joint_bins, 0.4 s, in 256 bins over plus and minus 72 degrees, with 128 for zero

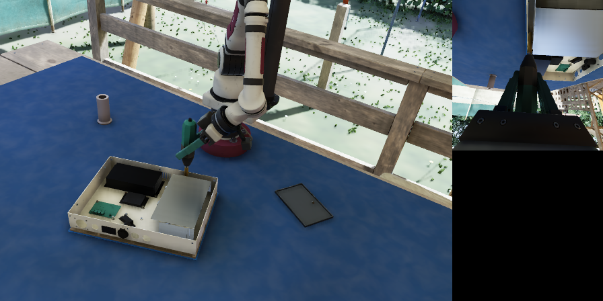R joints -40 22 132 -65 65 134, 268 35 134, 20 -63 -75, 95 30 0, 34. Camera 969 546 768, -71 -39 -58, -54 84 9

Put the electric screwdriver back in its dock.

128 127 128 128 129 126 0
